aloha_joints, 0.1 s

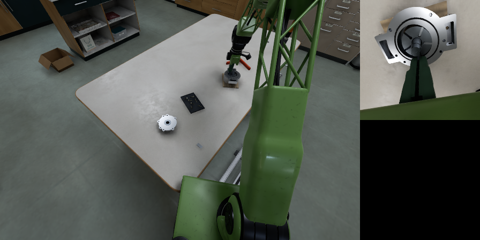R joints -2 45 96 0 39 89, 910 25 76, 1 0 -100, -100 -4 -1, 2. Torso joints 574. Base. Head 10 55. Camera 11 207 724, 57 10 -82, 17 -98 0
[-0.031, 0.791, 1.671, -0.001, 0.677, 1.553, 0.02, 0.574, 0.000, 0.000, 0.000, 0.174, 0.959]

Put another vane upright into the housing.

[-0.031, 0.793, 1.672, -0.001, 0.673, 1.553, 0.00, 0.574, 0.000, 0.000, 0.000, 0.174, 0.959]
